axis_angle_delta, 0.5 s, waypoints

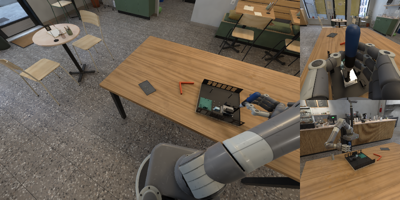R 507 -342 202, 53 82 -18, 84 -54 2, 25, tips 0 -24 175, 30 24 177, 0 25 177, -30 24 178. Base. Head 12 56. Camera 10 171 787, 55 12 -83, 21 -98 0

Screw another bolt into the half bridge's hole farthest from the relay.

position: 0.0 -0.1 0.0; rotation: 0.18 0.98 0.02 0.1; gripper: 1.1; thumb: 0.0 2.3 -0.9; index: 0.0 -1.1 -0.4; middle: 0.0 -1.2 -0.4; ring: 0.0 -1.4 -0.5
head: -0.2 0.0
